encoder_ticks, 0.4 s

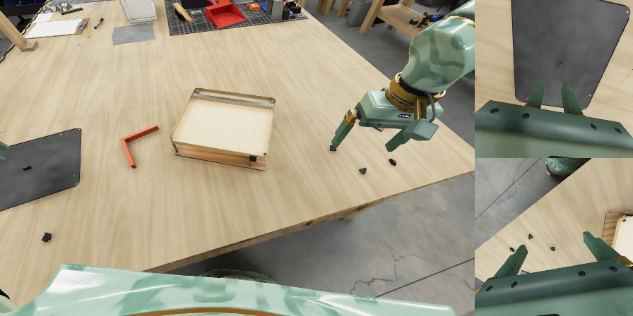R joints 107 57 -92 118 -122 111 -156, 448 -253 952, 0 0 -100, 0 100 0, 110. L joints 112 83 -118 60 127 -92 118, 399 689 863, -1 -1 -100, 90 43 -1, 32. Torso joints 258. Base. Camera 170 7 1279, 54 5 -84, 9 -100 0
3260,2702,1004,3391,657,3313,279,110,3323,2988,710,2729,3497,1005,3396,32,258,0,0,2048

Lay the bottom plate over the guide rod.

3262,2702,1004,3392,657,3315,278,110,3309,2946,659,2639,3543,1053,3348,32,257,0,0,2048
